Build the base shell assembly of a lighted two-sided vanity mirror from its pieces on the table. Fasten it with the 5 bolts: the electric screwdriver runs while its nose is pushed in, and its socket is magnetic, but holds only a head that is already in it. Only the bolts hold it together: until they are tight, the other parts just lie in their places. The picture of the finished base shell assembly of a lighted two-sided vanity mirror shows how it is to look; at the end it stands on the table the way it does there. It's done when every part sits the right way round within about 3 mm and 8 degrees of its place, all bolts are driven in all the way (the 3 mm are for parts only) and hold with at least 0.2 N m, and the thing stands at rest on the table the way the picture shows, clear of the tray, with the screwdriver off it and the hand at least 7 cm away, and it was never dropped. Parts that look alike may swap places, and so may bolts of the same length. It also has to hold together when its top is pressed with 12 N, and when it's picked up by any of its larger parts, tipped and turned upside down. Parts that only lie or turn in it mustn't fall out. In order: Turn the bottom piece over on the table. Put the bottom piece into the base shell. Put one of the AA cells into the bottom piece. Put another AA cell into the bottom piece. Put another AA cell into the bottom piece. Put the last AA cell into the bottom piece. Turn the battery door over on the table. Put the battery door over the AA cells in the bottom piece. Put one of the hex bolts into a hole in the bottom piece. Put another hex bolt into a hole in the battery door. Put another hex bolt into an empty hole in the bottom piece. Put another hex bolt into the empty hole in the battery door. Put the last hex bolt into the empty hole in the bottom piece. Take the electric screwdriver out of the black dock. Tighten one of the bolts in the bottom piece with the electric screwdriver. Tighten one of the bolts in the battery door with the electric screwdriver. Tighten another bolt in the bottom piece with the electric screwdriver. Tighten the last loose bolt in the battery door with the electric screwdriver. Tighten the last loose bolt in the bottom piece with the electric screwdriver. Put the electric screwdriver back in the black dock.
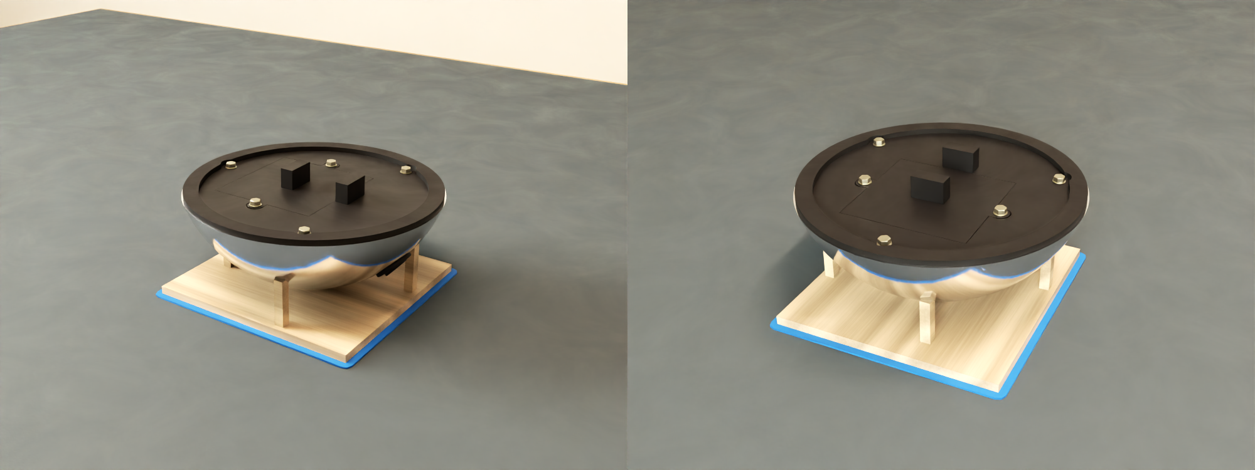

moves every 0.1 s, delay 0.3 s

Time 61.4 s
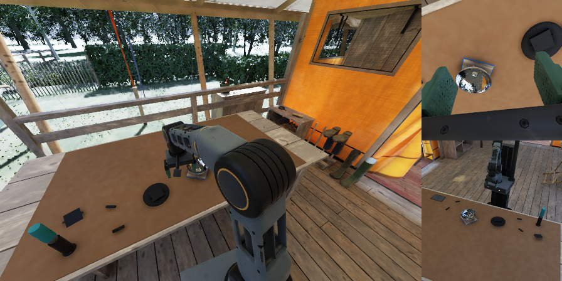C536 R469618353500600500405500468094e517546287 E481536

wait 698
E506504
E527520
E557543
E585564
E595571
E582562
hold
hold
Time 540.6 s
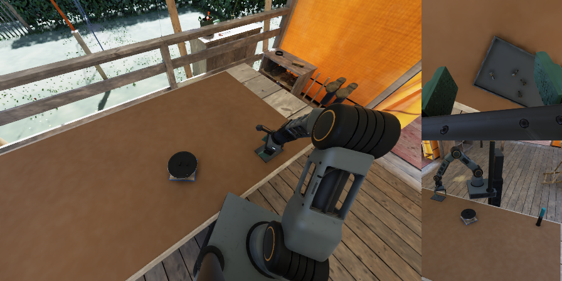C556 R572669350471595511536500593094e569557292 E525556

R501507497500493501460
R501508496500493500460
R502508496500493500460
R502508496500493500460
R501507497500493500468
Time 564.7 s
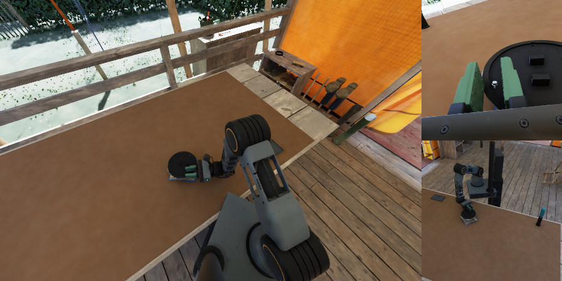C556 R471663312401501487487500599024e525579307 E525556

R506484503499499498500
R519487508494497494500
R532493514488495490500
R543498519485494486500
R547501521485494483500
R550503523485495481500
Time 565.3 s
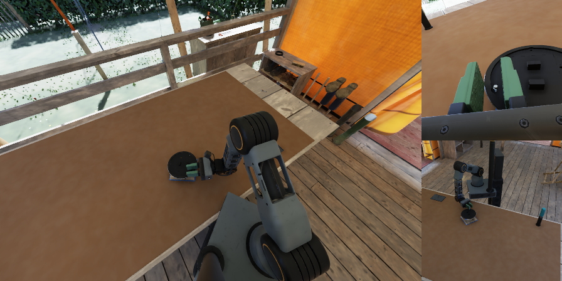C556 R476658314401505484484507599024e533572305 E525556

R550504524486497480500
R550504523487499479500
R550504522488501478500
R551504524489504477500
R551503525491506476500
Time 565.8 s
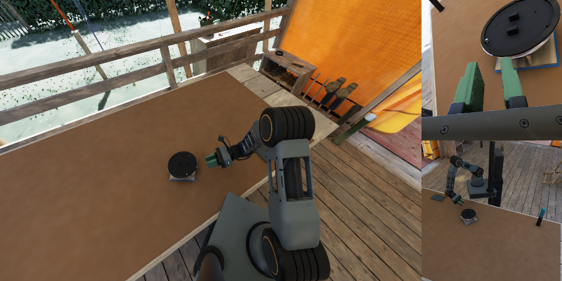C556 R501659325409529472484537591024e549567304 E525556

R550503524492507476500
R550502525493509476500
R551503526494512476500
R552503526496513476500
R552504525498515476500
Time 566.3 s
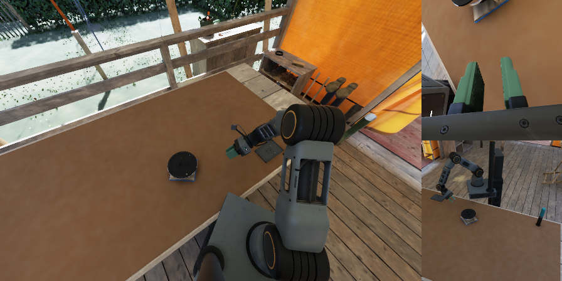C556 R527661338424559472511554583024e559563301 E525556

R552506525499517476512
R552509525501518477500
R551513526502519477500
R551517526504521478500
R549518524506521480500
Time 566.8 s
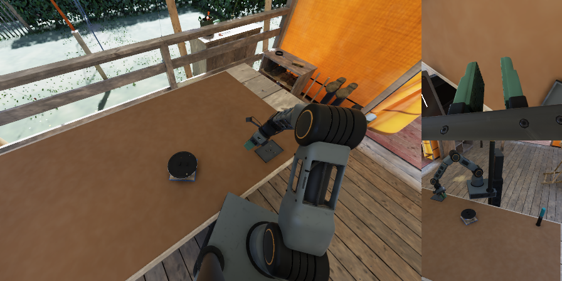C556 R554663351449585485554545571024e565562299 E525556

R545518522507519482500
R539517520507517484500
R531514517506514488500
R524511512505511491500
R516507509504508494500
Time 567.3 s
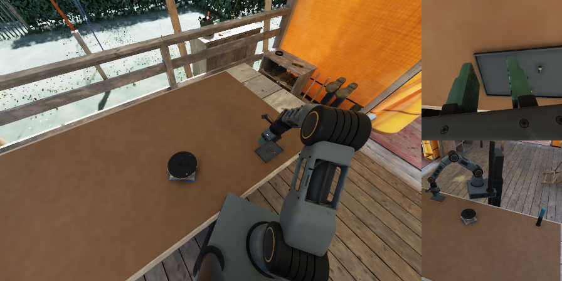C556 R579672363480598505586515548036e570566301 E525556

R510504506503505496500
R505502503
hold
hold
hold
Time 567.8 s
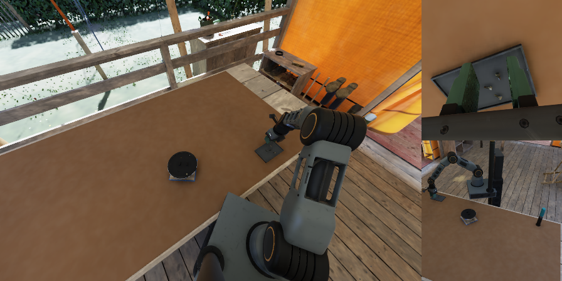C556 R589676368493599514594501534036e572569302 E525556

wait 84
R500501499500499500478
R500504497500496500500
R500508496500492500500
R500510495500490500500
R500511496500490500500
R500511497
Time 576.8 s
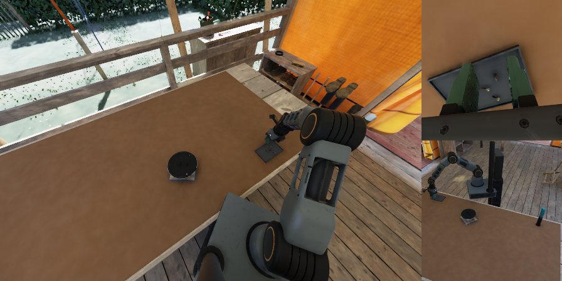C556 R589677368493599514592501538033e572570303 E525556

R500509499
R500506500
R500503500
R500503500
R500502500500500500486
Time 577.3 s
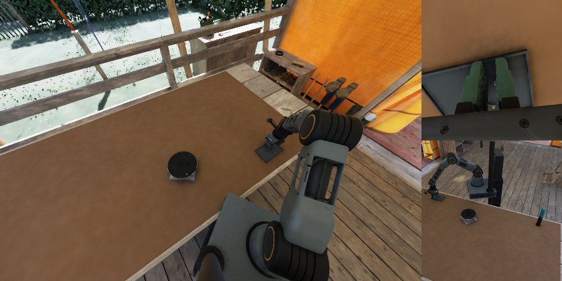C556 R589682366492599513588501548014e573572304 E525556

hold
hold
R500500500
hold
hold
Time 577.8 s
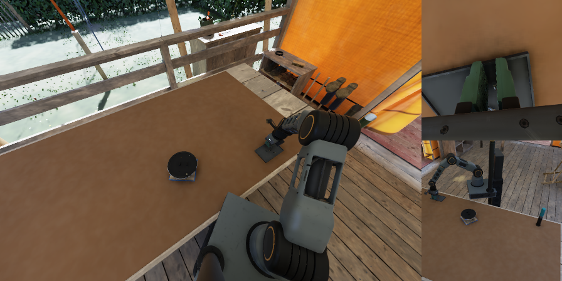C556 R589683366492599513588501548013e573573304 E525556

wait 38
R500497500
R499489499
R496482497499495499500
R490479495496485497500
R484480492492475495500
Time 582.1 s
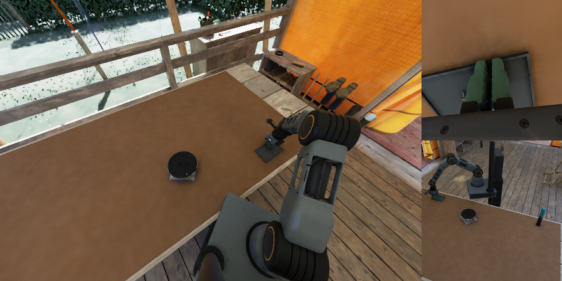C556 R589682366492599513588501548006e573571303 E525556

R479482489490468493500
R476483487489464493500
R475483487488462493500
R475483487487461493500
R476483486487462493500
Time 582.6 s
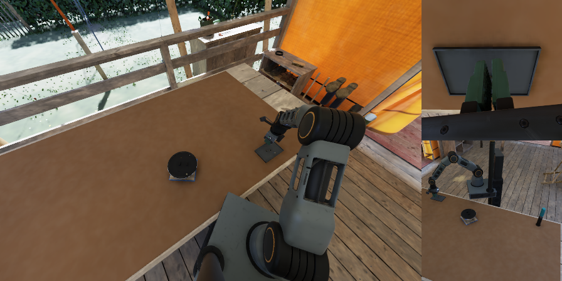C556 R581672362497600500564502577006e566565301 E525556

R476484487488463493500
R476484487487462493500
R475486488487462493500
R474487488486462492500
R474489488486463492500
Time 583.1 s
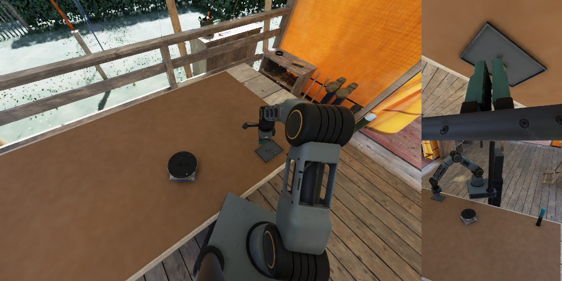C556 R569664355516597483501517598006e554560299 E525556

R474490488486463491500
R474492488486463491500
R472493488486463491500
R471495488485464490500
R471496488485464489500
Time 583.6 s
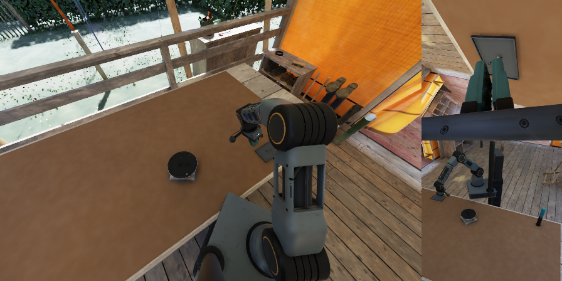C556 R555657349544588480445544571006e541557295 E525556

R470498489485465488500
R470499489486465487500
R470499489486465487500
R470498490486465486500
R469498490486465485500
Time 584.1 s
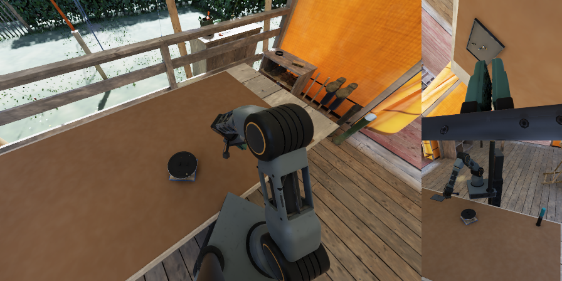C556 R540655343568573496428568511006e528557291 E525556

R468498490487466483500
R467498490488466483500
R468499490488466482500
R467499489489466481500
R466498489490467480500
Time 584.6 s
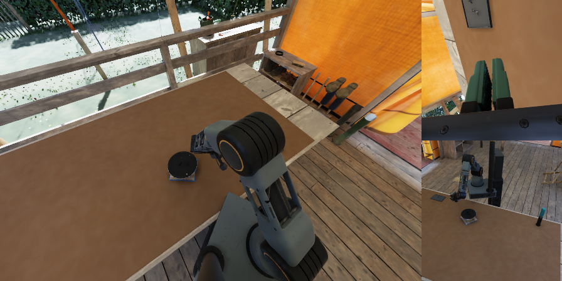C556 R524654337579555528461580455006e515559284 E525556

R464498489491467479500
R463499489493467478500
R463499490494467477500
R463499489496467477500
R461500489497467477500
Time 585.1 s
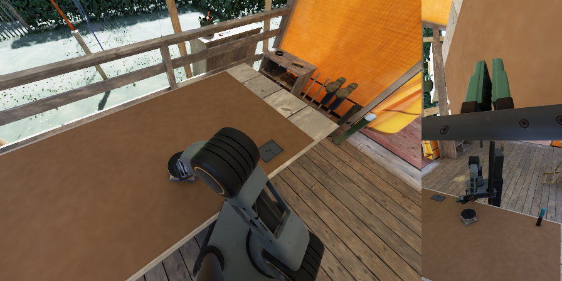C556 R506653332566536565525572435006e504561274 E525556

R460501488499467476500
R459501487501467476500
R460501486503467477500
R460502486504468477500
R461502486506469478500
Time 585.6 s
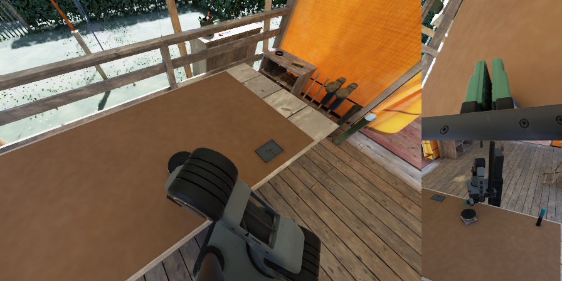C556 R486653326530519594583544465006e496564266 E525556

R464502487507472481500
R470502489507476484500
R478506493505482489500
R488512497503490494500
R495514499501496498500
